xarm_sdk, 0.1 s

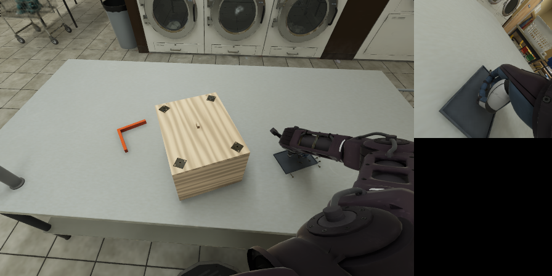R 364 -543 16, 0 0 -100, 2 -100 0, 0, tips 15 34 90, 16 45 91, 6 37 55, -9 35 49, -18 35 45. Base. Head -26 51. Camera 118 -37 684, 56 -27 -78, -44 -90 0
arm.set_servo_cartesian([363.8, -542.7, 16.2, -179.9, -0.2, 1.1])
arm.set_gripper_position(0)
arm.move_thumb(15.0, 33.7, 90.0)
arm.move_index(16.3, 44.7, 91.2)
arm.move_middle(5.6, 36.7, 55.3)
arm.move_ring(-8.8, 34.9, 49.3)
arm.move_little(-18.2, 34.5, 44.8)
base.move(0.0, 0.0, 0.0)
head.move(-25.8, 51.4)

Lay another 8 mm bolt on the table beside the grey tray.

arm.set_servo_cartesian([358.2, -539.6, 16.5, -179.8, -0.2, 0.1])
arm.set_gripper_position(4)
arm.move_thumb(15.1, 36.6, 88.7)
arm.move_index(16.2, 42.6, 90.2)
arm.move_middle(5.6, 36.7, 56.1)
arm.move_ring(-9.0, 35.1, 49.1)
arm.move_little(-17.8, 33.7, 45.4)
head.move(-25.7, 51.4)
